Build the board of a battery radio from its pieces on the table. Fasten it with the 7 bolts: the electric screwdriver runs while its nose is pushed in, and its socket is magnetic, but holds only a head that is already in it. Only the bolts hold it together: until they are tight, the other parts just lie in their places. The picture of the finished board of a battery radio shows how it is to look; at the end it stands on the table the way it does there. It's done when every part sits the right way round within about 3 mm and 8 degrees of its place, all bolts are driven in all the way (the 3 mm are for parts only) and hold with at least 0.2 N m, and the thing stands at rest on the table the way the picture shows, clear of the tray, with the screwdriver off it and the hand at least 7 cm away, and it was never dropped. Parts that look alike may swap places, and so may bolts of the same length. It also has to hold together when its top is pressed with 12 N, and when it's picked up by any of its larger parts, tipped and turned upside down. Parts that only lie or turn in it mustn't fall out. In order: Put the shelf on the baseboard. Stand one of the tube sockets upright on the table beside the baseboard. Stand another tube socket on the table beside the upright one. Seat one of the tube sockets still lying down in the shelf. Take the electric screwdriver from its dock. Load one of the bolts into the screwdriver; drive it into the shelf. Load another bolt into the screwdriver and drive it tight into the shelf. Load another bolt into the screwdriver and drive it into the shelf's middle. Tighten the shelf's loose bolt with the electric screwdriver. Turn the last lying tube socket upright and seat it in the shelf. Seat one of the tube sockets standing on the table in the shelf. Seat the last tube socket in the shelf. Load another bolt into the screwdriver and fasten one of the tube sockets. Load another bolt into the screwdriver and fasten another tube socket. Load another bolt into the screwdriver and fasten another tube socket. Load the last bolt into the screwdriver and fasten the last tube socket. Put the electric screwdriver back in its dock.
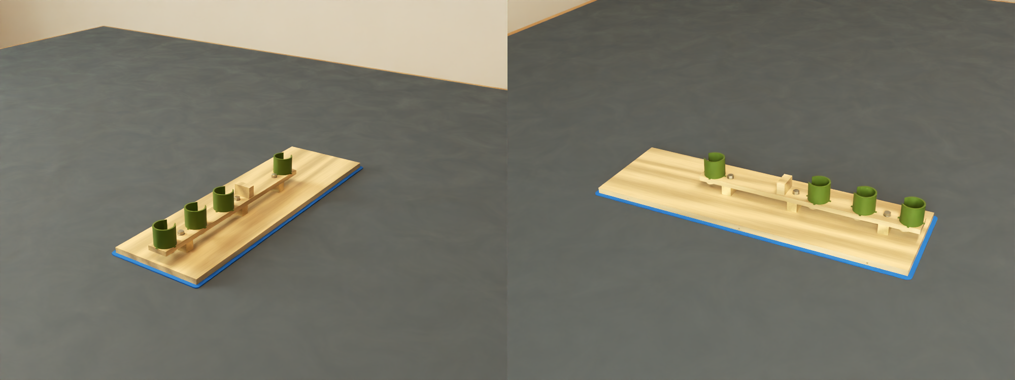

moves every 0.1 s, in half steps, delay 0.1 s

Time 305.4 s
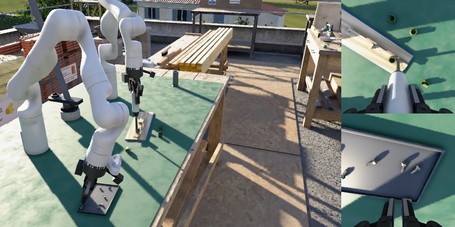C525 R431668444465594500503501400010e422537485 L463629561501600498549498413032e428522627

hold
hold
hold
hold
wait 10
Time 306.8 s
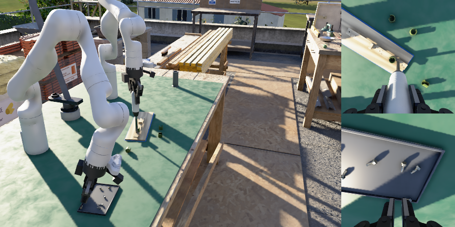C525 R431668444465594500503501400010e422537485 L463629561501600498549498413032e428522627

hold
hold
hold
hold
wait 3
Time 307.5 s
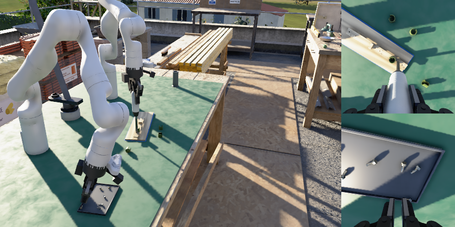C525 R431668444465594500503501400010e422537485 L463629561501600498549498413032e428522627

hold
hold
hold
hold
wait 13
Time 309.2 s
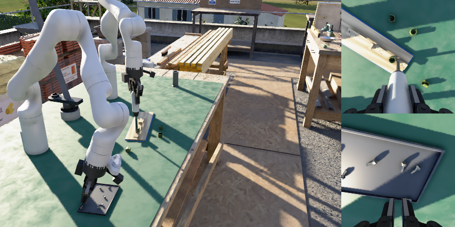C525 R431668444465594500503501400010e422537485 L463629561501600498549498413032e428522627

hold
hold
hold
hold
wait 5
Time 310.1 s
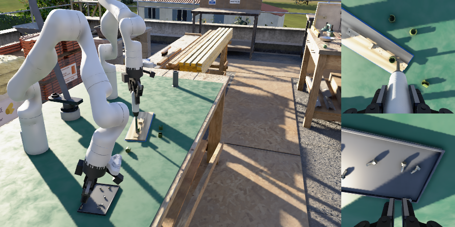C525 R431668444465594500503501400010e422537485 L463629561501600498549498413032e428522627

hold
hold
hold
hold
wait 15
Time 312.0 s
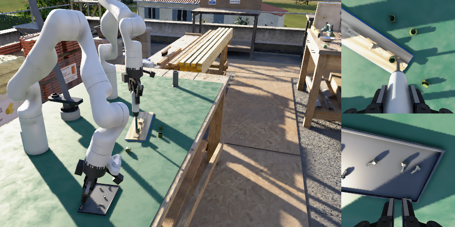C525 R431668444465594500503501400010e422537485 L463629561501600498549498413032e428522627

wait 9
L500504500
L500502500
L500500500500498500500
L500500500500494500500
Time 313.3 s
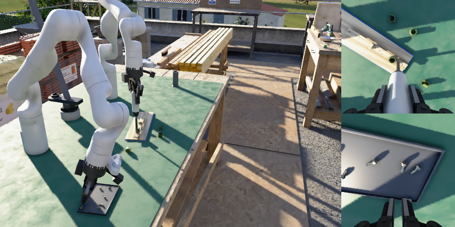C525 R431668444465594500503501400010e422537485 L463629561501600498549497413032e428522627

L500502500500492500500
L500502500500494500500
hold
hold
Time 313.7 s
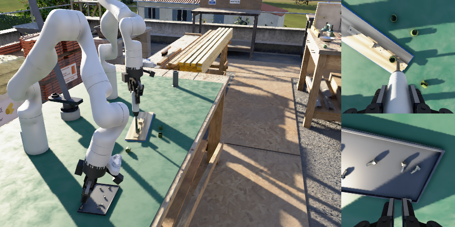C525 R431668444465594500503501400010e422537485 L463629561501600498553497415032e428522627

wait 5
L500500500
L500498500
L500496500
L501494498
L501492498
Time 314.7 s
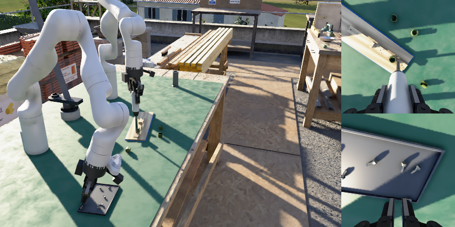C525 R431668444465594500503501400010e422537485 L463629561501600497553497415032e428522627

L501488498
L500486500
hold
L500498500
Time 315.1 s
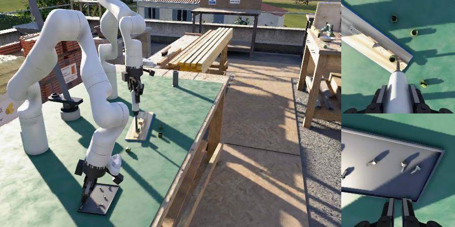C525 R431668444465594500503501400010e422537485 L463627561501600497553497415032e428522627

hold
hold
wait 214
R500496500
R501490503500504500500
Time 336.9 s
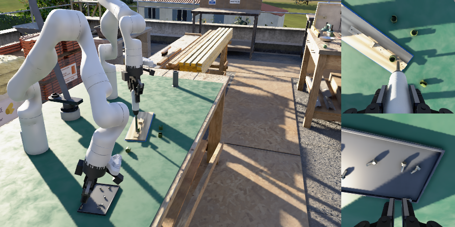C525 R431668444465594500503501400010e422537485 L463627561501600498553497415032e428522627

R505484504501512498500
R508484507499522496500
R514486509499536496500e499496504
R518488515498548493500
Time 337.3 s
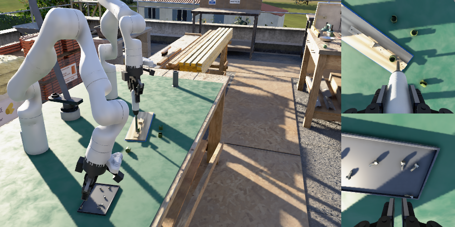C525 R432665446467594504491501400010e421536486 L463627561501600498553498415032e428522627

R521490520499554491500
R523492520499556491500
R523492518496556492500
R523494518496556492500
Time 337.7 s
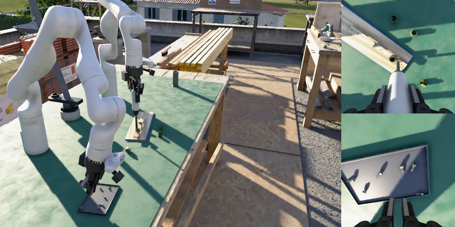C525 R437663450476596514453501412010e420534486 L463627561501600498553498415032e428522627

R524494516494556492500
R522494516494556494500
R522498516496550494500
R515508511495540496500
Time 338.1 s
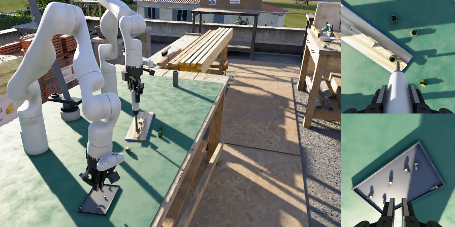C525 R442662453488598517422501438010e419532489 L463627561501600498553498415032e428522627

R509518509497528497500
R506524506499516497500
R501524503498508499500
R499518502
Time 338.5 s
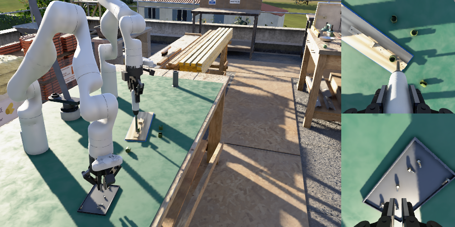C525 R444666455493598517411501454010e421533489 L463627561501600498553497415032e428522627

R501508498
R500504500
hold
hold
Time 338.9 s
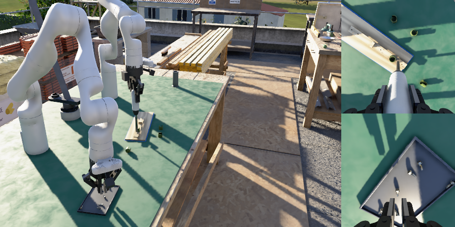C525 R444668455493598516411501454010e421534489 L463627561501600498553497415032e428522627

hold
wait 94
R501500498
R501504498
R501508498
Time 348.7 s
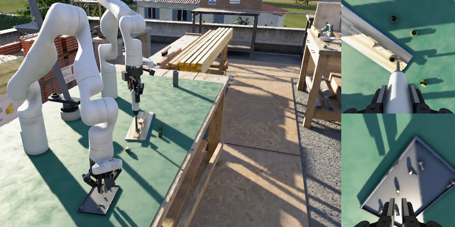C525 R444668455493598516411501454010e421534489 L463627561501600498553497415032e428522627

R500510500
R502510501
R502512501
R500512500
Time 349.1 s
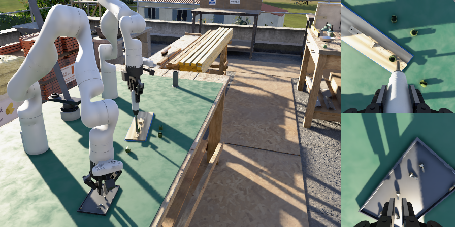C525 R444670455493598516411501454010e422535488 L463627561501600498553497415032e428522627

R500510500
R500508500
hold
R500500500
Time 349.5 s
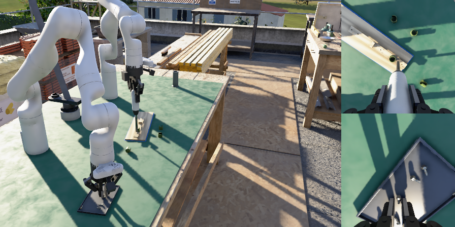C525 R445672455493598516411501454010e423536488 L463627561501600498553497415032e428522627

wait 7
R500502500500500500495
R500502500500500500495
R500502500500500500495
hold
hold
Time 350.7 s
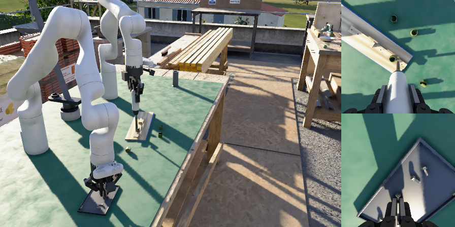C525 R445672455493598516411501454002e423536488 L463627561501600498553497415032e428522627

hold
hold
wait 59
R500502500500500500504
hold
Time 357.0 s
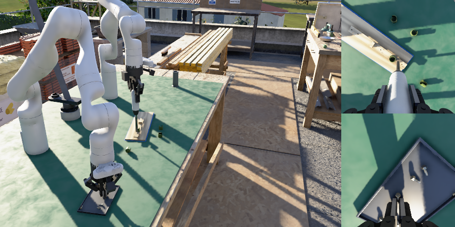C525 R445672455493598516411501454002e423536488 L463627561501600498553497415032e428522627

hold
hold
hold
R501502496
hold
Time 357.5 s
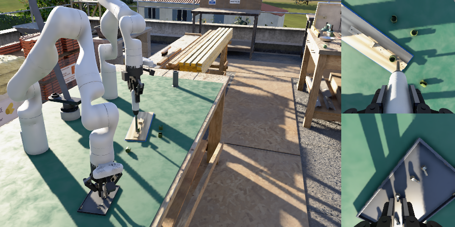C525 R445672455493598516411501454010e423536488 L463627561501600498553497415032e428522627

R504502495
hold
hold
hold
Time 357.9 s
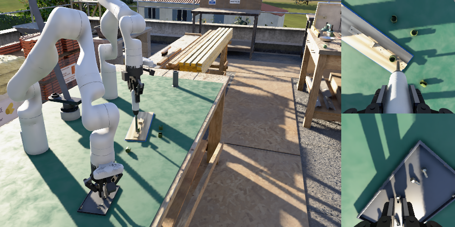C525 R445672454493598516411501454010e423536487 L463627561501600498553497415032e428522627

R500502500500500500495
R500502500500500500495
R500502500500500500495
R500496500
hold
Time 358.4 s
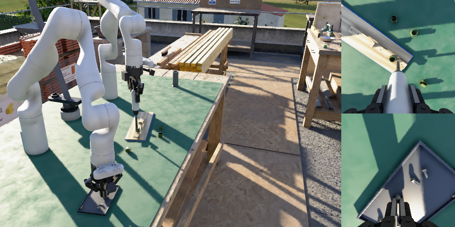C525 R445672454492598516411501454002e423536487 L463627561501600498553498415032e428522627

R500502500
hold
hold
hold
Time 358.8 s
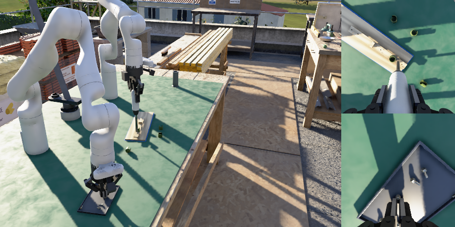C525 R445672454493598516411501454002e423536487 L463627561501600498553497415032e428522627

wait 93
R500500500
R500494500 L500492500
R499486502 L500484500
R503474503500494500500 L503470499
R503470509500486500500 L503456497
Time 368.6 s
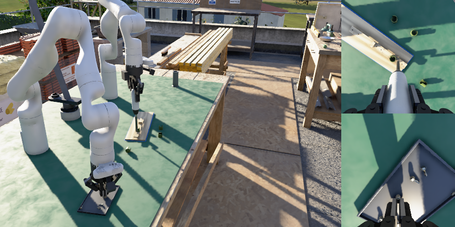C525 R445670455493598516412501453002e422535489 L463625561501600498553497415032e428521628

R506472519500474500500 L508440494500502500500
R507476530500464500500 L512428489
R510482539500452500500 L518424483500504500500
R509490543500446500500 L522428478
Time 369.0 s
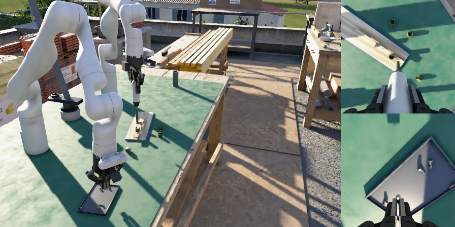C525 R446664459490598514424501435002e420531493 L465612559501600497552497415032e429521628

R510494546500442500500 L525446475502504501500
R508494545499442502500 L525466475
R511494544499444502500 L522486478499502502500
R513494544500444500500 L516496482
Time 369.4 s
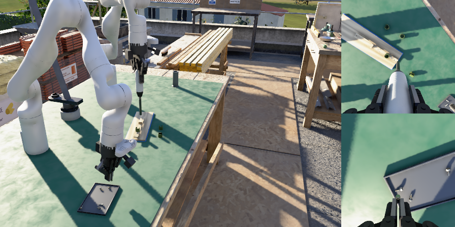C525 R448663469484598508457501410002e420528500 L470602554501600498550498413032e434527623

R513494544500442500500 L508500490500502500500
R513492544500442500500
R512492546500444500500
R512492546500444500500
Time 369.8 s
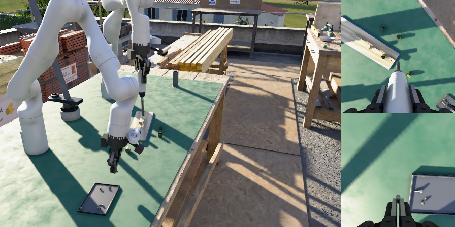C525 R450662478482598501499501400002e419525505 L471602553500600498549498413032e435528621

R512490546500442500500
R515488545500442500500
R513492544500444500500
R513492544500444500500
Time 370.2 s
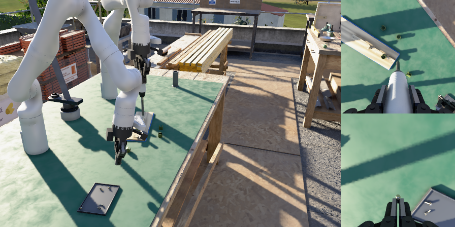C525 R453660487483598494540501408002e417522511 L471602553500600498549498413032e435528622

R512492546500442500500
R512492546500442500500
R510494546500444500500
R513492544501446498500
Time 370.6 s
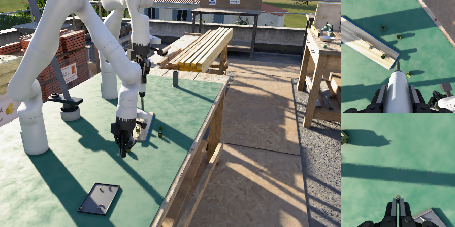C525 R455658497487598487575501433002e415519515 L471602553500600498549498413032e435528622

R512492546506450496500
R512490546515458492500
R510492546527470490500
R510494546536482487500
